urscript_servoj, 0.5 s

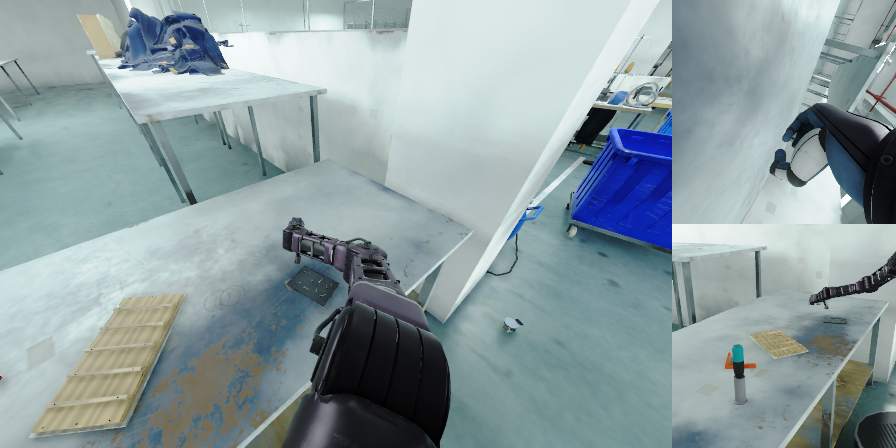R joints 11 57 -13 63 -5 -49 8, 408 -677 64, -29 -82 -50, 96 -27 -11, 5, tips 15 27 90, 15 53 91, 5 36 62, -8 34 55, -17 33 50. Torso joints 667. Base. Head -70 39. Camera 79 -84 639, 26 -73 -63, -94 -33 0
servoj([0.1966, 0.9941, -0.2260, 1.0973, -0.0838, -0.8521, 0.1438])
rq_move(238)
set_thumb([0.015, 0.027, 0.090])
set_index([0.015, 0.053, 0.091])
set_middle([0.005, 0.036, 0.062])
set_ring([-0.008, 0.034, 0.055])
set_little([-0.017, 0.033, 0.050])
set_torso([0.667])
set_base([0.000, 0.000, 0.0000])
set_head([-1.2297, 0.6817])

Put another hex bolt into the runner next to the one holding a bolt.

servoj([-0.0944, 1.1310, -0.0575, 1.3534, 0.2983, -0.8700, 0.1778])
rq_move(240)
set_index([0.015, 0.052, 0.091])
set_base([0.000, 0.000, -0.0002])
set_head([-1.2284, 0.6820])
